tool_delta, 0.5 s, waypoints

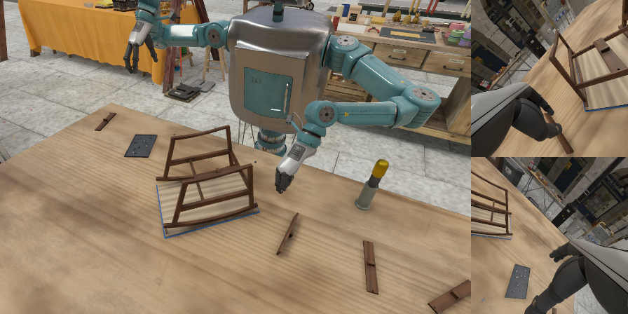R -323 362 938, 0 100 0, -45 0 -89, 96, tips 15 -12 123, 21 106 124, 4 106 125. L 145 545 516, 0 100 0, 63 0 77, 11, tips 15 -29 125, 15 -65 126, 6 -43 74. Base. Camera 678, 1 65 76, 100 -1 0

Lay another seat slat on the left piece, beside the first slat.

R500500500500500500500 L424458565500500480501t500500500i500500500m500500500
